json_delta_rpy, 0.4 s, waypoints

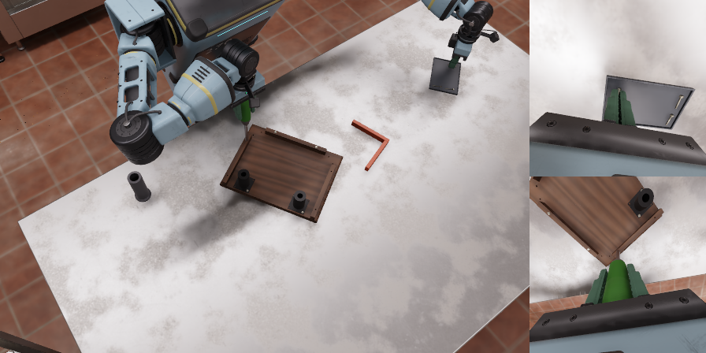R 335 -111 944, 3 2 -100, 0 -100 -2, 33. L 481 668 776, 0 0 -100, 55 -83 1, 2. Base. Camera 986 -524 1961, -39 29 -88, 59 81 1

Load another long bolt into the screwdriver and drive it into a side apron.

{"right": {"position": {"x": 1.0, "y": -0.3, "z": -4.0}, "rotation": {"roll": -1.2, "pitch": 0.9, "yaw": -0.5}, "grip": 0.00}, "left": {"position": {"x": 0.8, "y": 0.0, "z": -0.4}, "rotation": {"roll": -0.1, "pitch": 0.1, "yaw": -0.1}, "grip": 0.00}, "base": {"forward": 0.1, "left": -0.2, "turn_left": 0.0}}
